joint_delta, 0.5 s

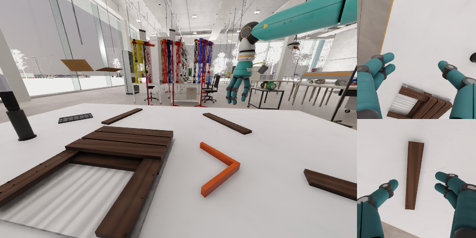R joints 70 93 -49 82 -84 86 94, 494 -523 136, 2 0 -100, -8 100 -1, 67, tips 0 -42 145, 12 41 147, -12 42 146. L joints 125 70 -116 68 -61 75 -1, 601 376 168, 0 0 -100, 96 -29 0, 79, tips 0 49 145, 12 -48 147, -12 -48 146. Torso joints 418. Base. Head -30 20. Camera 182 -47 230, 81 -47 -34, -50 -87 0

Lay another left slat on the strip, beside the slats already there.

R500488494472496507572499t500500500i500500500m500500500 L500500500500500500500501t500500500i500500500m500500500 B500500500
